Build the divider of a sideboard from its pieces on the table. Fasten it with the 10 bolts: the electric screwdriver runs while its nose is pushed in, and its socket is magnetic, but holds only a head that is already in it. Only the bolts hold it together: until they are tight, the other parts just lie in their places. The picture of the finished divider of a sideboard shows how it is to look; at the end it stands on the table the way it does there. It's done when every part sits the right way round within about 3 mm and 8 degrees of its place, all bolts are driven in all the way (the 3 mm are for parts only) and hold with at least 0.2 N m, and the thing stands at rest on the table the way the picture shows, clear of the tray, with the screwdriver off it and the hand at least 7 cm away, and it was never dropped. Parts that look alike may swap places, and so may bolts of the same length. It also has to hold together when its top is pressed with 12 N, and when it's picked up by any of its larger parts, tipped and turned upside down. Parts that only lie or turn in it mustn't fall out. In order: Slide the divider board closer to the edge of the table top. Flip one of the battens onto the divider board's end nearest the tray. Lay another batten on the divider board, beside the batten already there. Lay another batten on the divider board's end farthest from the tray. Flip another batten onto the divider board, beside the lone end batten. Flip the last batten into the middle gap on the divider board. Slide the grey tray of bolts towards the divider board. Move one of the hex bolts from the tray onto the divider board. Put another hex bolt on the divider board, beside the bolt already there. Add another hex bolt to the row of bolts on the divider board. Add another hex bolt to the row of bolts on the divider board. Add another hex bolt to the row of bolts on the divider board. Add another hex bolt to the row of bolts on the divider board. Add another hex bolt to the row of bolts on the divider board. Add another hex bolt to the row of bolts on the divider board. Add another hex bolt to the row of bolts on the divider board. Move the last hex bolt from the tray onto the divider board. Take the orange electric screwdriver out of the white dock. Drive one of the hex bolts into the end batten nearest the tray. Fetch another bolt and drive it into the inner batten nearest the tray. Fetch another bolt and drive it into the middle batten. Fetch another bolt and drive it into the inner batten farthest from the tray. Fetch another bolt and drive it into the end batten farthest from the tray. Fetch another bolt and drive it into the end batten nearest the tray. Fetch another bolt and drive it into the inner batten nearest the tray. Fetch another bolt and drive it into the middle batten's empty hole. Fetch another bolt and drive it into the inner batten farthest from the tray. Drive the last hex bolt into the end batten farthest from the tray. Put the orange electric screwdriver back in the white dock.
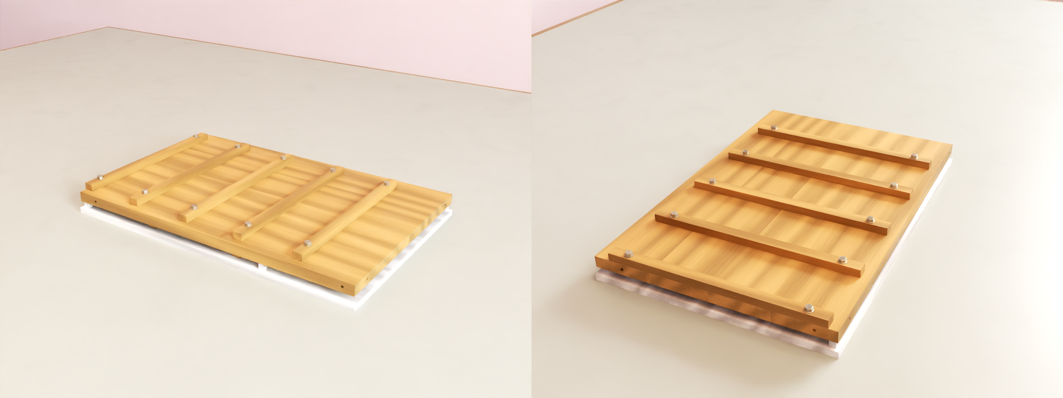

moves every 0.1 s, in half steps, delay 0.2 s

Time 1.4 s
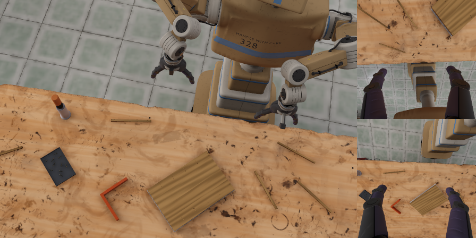C568 R504840426500600500599500485126t500426646i500574647e492772480 L603859392500600500402500517126t500575646i500426647e649785423

R504498503 L504498503
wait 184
L504500503
R503508501e502512495 L504510503
R503526501e502528495 L502526504e497528499
R501542502e502544495 L501542502e496542500
R502546504e503550496 L503548501e497550499
R504544503e505550497 L504546503e500550500
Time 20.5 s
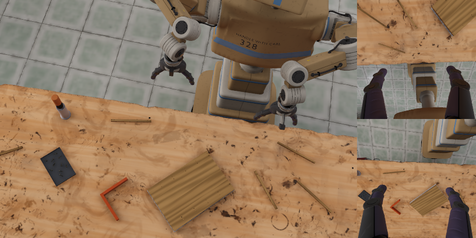C568 R504843426500600500599500485126t500426646i500574647e491775479 L603863392500600500402500517126t500575646i500426647e649788422

R504534503e505540497 L504534504e501540502
R504522503 L504522504
R504506503
L501498502
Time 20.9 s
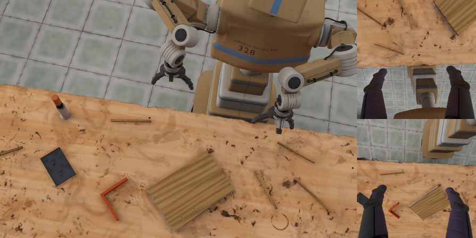C568 R504853426500600500599500485126t500426646i500574647e491785480 L603873392501600500402500517126t500575646i500426647e650797422

hold
hold
hold
hold
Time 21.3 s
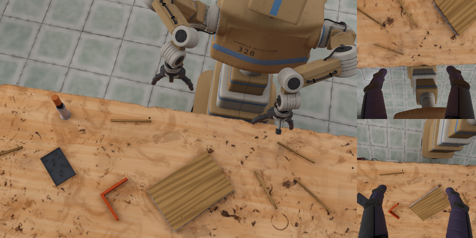C568 R504854426500600500599500485126t500426646i500574647e491785480 L603874392500600500402500517126t500575646i500426647e650798422

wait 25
R502496504
R497494504498502501500
R488492506496506500500
R477490507496510500500e497504517
R467488510493516499500
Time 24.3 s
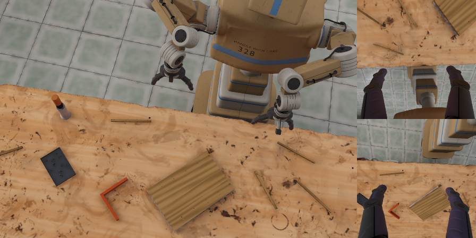C568 R504854426499600500599501484126t500426646i500574647e491785480 L603874392500600500402500517126t500575646i500426647e650798422

R458484514490520498500e489504535 L504498503
R449484519487522497500
R441486525487526497500e478510549
R435488531487530496500e477512556
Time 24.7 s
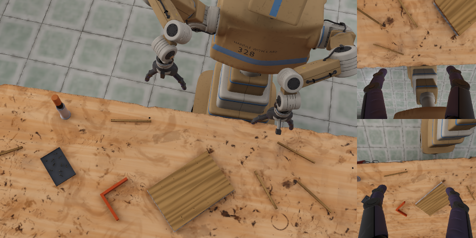C568 R496852428501600494596498473126t500426646i500574647e488787487 L603874392501600500402500517126t500575646i500426647e649798422

R433494536487532491500e473520561
R431502541485534488500e469532563
R434512542487534487500e466540562
R438524542487534482500e465550560
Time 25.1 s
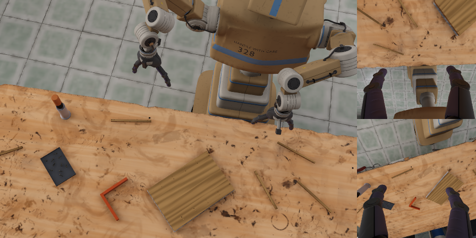C568 R482850434504599483588489454126t500426646i500574647e482790500 L603874392500600500402500517126t500575646i500426647e650798422

R447536538487532479500e464558557
R457550535488530477500e463570550
R469560527489526474500
R484566513491522473500e464582527
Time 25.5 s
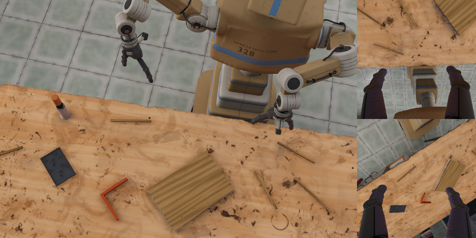C568 R469856442512595471571471436126t500426646i500574647e475801514 L603874392500600501402500517126t500575646i500426647e650799422

R501572497495516473500
R518576487497510472500e469582496
R533574472498504474500e468588480
R545568461500498478500e470580463
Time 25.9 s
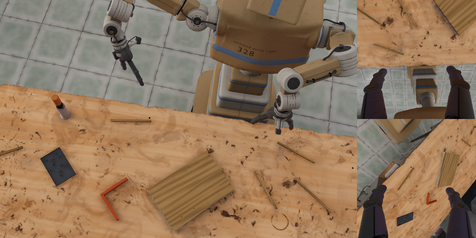C568 R465871444526588461552453428126t500426646i500574647e467819521 L603874392500600500402500517126t500575646i500426647e650799422

R556560451502492481500e477570449
R564548445502488486500 Le496500502
R570540444502486490500e484548428
R569528445504484498500e489536420
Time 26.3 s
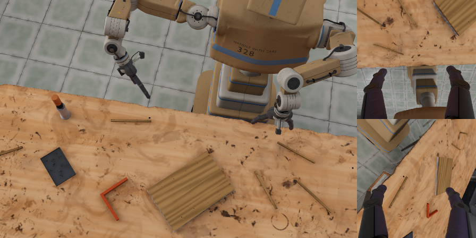C568 R474886436542582461543444429126t500426646i500574647e461836514 L603874392500600500402500517126t500575646i500426647e650799422

R565522447504482504500e495520415
R558510451504482512500e502492420 Le496502500
R550504457504482516500e506480423
R541490457504482525500e511460420 Le492508506
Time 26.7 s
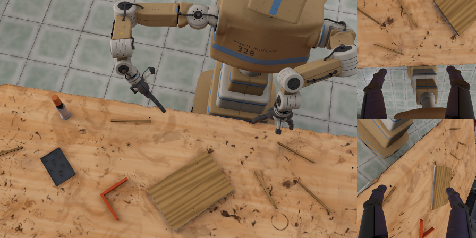C568 R490894422549582470551445434126t500426646i500574647e458843495 L603873392501600500402501517126t500575646i500426647e650797421

R526484462504488530500e515446432
R505488475504494530500e518452451
R491484478502496530500e520444459
R478482482500500531500e520446470
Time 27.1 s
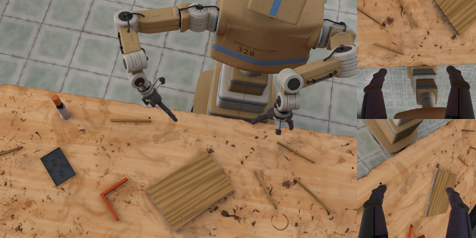C568 R496894414537590478566458438126t500426646i500574647e461833481 L603874392500600500402500517126t500575646i500426647e650798422

R469478487498502532500e521444476
R462476492500504531500e521448483
R459474494499508530500e521452489
R458474497498508528500e520458495
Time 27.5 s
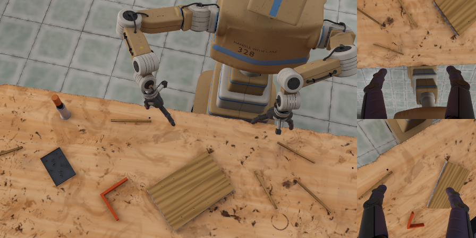C568 R490891410518596479574473438126t500426646i500574647e464824477 L603874392501600500402500517126t500575646i500426647e650798422

R459472498498508523500e517462498
R462474501497508520500
R468478503497508517500e513474500
R477482503498506514500
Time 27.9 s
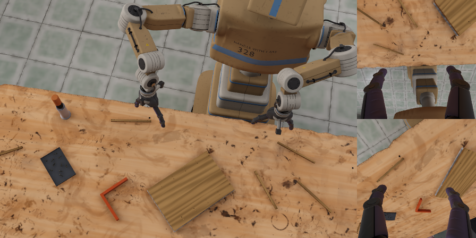C568 R480886409498597477574487434126t500426646i500574647e468815476 L603874392501600500402500517126t500575646i500426647e650798422

R487484502
R495490503500502504500
hold
hold
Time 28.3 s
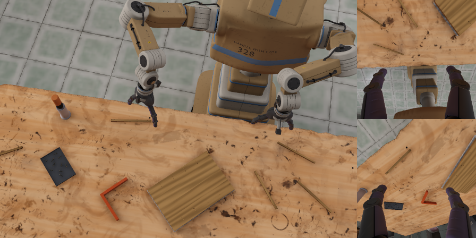C568 R474883409488596476572493431126t500426646i500574647e470811477 L603874392500600500402500517126t500575646i500426647e650798422

hold
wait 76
Lt500494502i500508501
Lt500473507i500531499
Lt500449507i500553481
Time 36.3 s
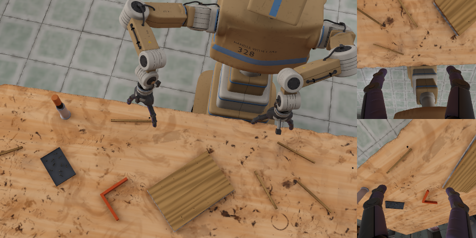C568 R473883409486596477572493431126t500426646i500574647e470811477 L603874392500600500402500517126t500574646i500426647e650798422

Lt500443502i500552464
Lt500458497i500533463
Lt500478495
Lt500488495
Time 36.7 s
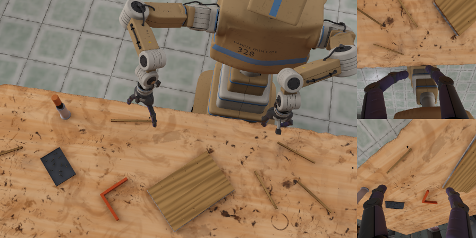C568 R473883409486596477572493431126t500426646i500574647e470811477 L603874392500600500402500517021t500521653i500483624e650798422

Lt500491496
hold
hold
hold
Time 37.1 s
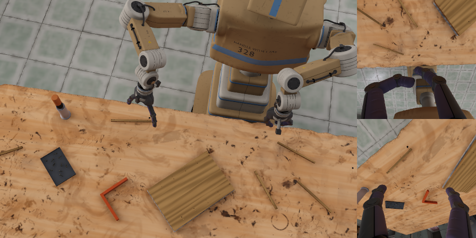C568 R473883409486596477572493431126t500426646i500574647e470811477 L603874392500600500402500517000t500502647i500489609e650798422

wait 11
R505496502499496503500 L508500503500498500500
R507496501500490504500 L515502499498496501500
R511496499501478506500 L530508494498492501500e524496495
R516496496502464513500 L546514488498486501500e537490497
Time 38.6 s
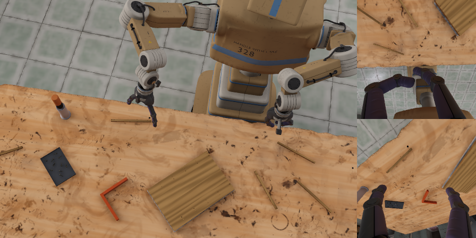C568 R474883409486596476573494432126t500426646i500574647e470811477 L603874392501600500401501516000t500500646i500489609e650798422

R518496495500454518500e507490496 L557520485498482501500
R522496495501446520500 L566524480498478501500
R522496495502442521500 L572524479498476501500
R522494495502442521500 L572524479496476502500
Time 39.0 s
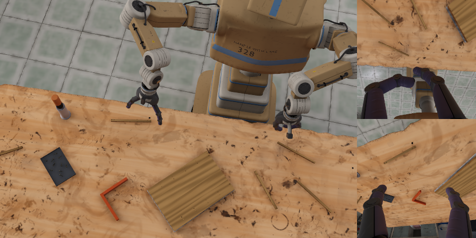C568 R476882407483595473590503456126t500426646i500574647e471809477 L613878388500600499400500505000t500500646i500489609e659797421

R521492494501444524500 L575522480496476502500
R523494493501444524500e509488495 L576520482498476501500e554510495
R524494495504442525500 L577522479498476501500
R523494497504444525500 L574524478497478499500
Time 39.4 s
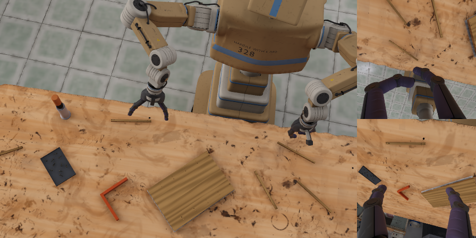C568 R481882405480592466598520499126t500426646i500574647e472808477 L629884383499600497401499487000t500500646i500489609e673800417

R522496495502444526500e496510493 L572526479497478499500
R521494496502444526500 L573524481496476500500
R521494496502444526500 L576524482496474502500
R522494495503444528500 L579524483498476501500
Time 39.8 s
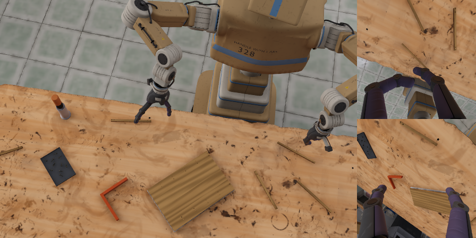C568 R485881403479589459584538540126t500426646i500574647e472807476 L645889378499600495405498470000t500500646i500489609e685804416

R523494493503444528500 L580524480497476499500
R523496493503446528500 L576524477497476499500
R523496493502446530500 L573524476496478500500
R524494495500444531500 L576526477496476500500
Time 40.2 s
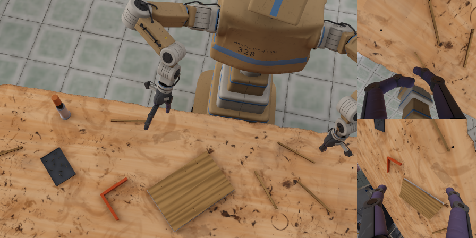C568 R490880401480586452551551570126t500426646i500574647e472808476 L662895373500600494412497452000t500500646i500489609e696808417

R522492495502446530500e498508492 L574524478497476499500
R520494495502446530500 L571522477497476499500
R520496495500448531500 L571520476496478502500
R521496496499448534500 L572522475496476502500e521534496
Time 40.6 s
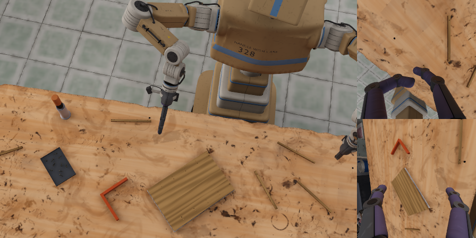C568 R495879399481582446505556583126t500426646i500574647e473808475 L678901367501600492422496438000t500500646i500489609e704814418

R523496497500448536500 L574522474496476500500
R522496495500448536500 L571522477497476499500
R513496495499462525500 L551514485497482499500
R504498500501482511500 L522504495
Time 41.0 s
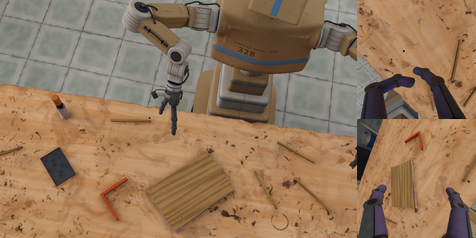C568 R500879398484577439459551576126t500426646i500574647e473808474 L694906361501600490434493425000t500500646i500489609e709820418

hold
hold
hold
R501498502498500501500 L501498502
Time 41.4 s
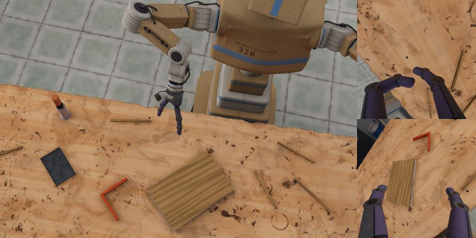C568 R501879397485577437446547570126t500426646i500574647e472809473 L699908359502599490439493421000t500500646i500489609e710822418

R508498498499484512500 L525506496498492501500
R515496495499462525500 L555518488498482501500e506532495
R520496495497452535500 L570524483498476501500
R520496495497450538500 L571526480497476499500
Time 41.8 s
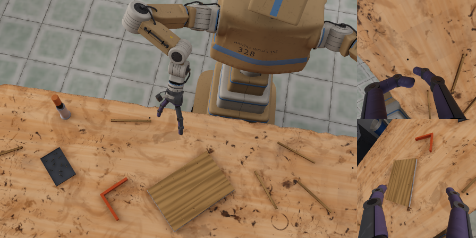C568 R502879396487575436437543564126t500426646i500574647e473809473 L702909358502599489442492419000t500500646i500489609e710823418

R521496496497450539500 L571524477496476500500e485540479
R521498496497452539500e494516492 L570524478496476500500
R518498495496456536500 L567524482497478499500
R513498495496460531500 L560520485497480499500
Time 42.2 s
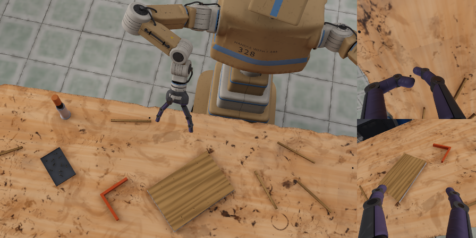C568 R507878395491571430408521534126t500426646i500574647e472810472 L718915353503599488458491410000t500500646i500489609e710831416

R510494497496470522500 L543510487497486499500
R509498500498482514500 L528506493497492499500
R505498502499492507500 L514500497
hold
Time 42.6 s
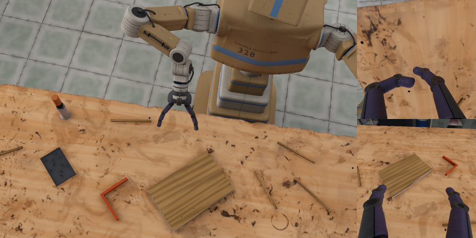C568 R510878393495568426400502508126t500426646i500574647e471814472 L730920350504599488470490405000t500500646i500489609e701841409

hold
hold
hold
B500499499
B500493495
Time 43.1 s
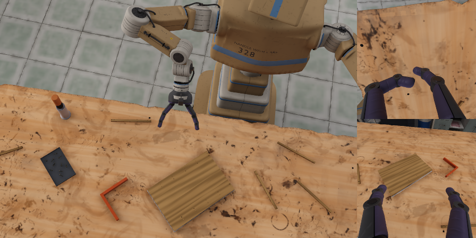C568 R511878393495567426400500506126t500426646i500574647e471814472 L731920349504599487471489405000t500500646i500489609e700843409

B499482486
B498470475
B497459466
B496449458
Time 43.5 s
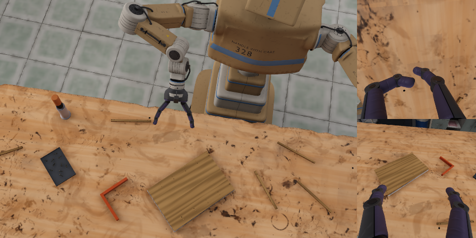C568 R503878397493567427400500510126t500426646i500574647e466814475 L722921346503599487468489406000t500500646i500489609e695843408

B495442453
B494438450
B494437448
L499498507 B494438449
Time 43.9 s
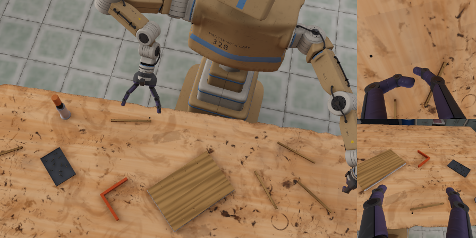C568 R469878417484567428403500522126t500426646i500574647e445814498 L679920338502599487456489411000t500500646i500489609e663843403

B495443453
B496453461
B497461468
B498473479
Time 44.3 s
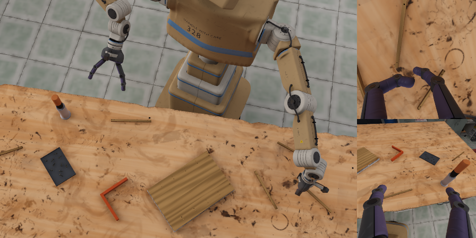C568 R434878444473567431407500536126t500426646i500574647e422814528 L631920336501599487444489418000t500500646i500489609e624843402

B499487490
B503493493
B509489488
B516480478
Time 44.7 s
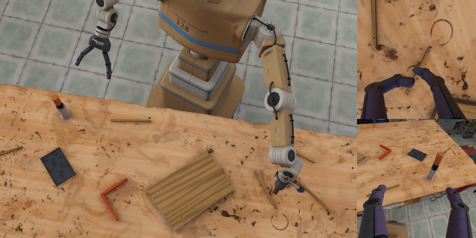C568 R422878456470567433409500541126t500426646i500574647e413814543 L613920337500599486439489421000t500500646i500489609e606843404

L489492505499500498500 B524470468
B530461460
R495500503 B533455454
B536450448
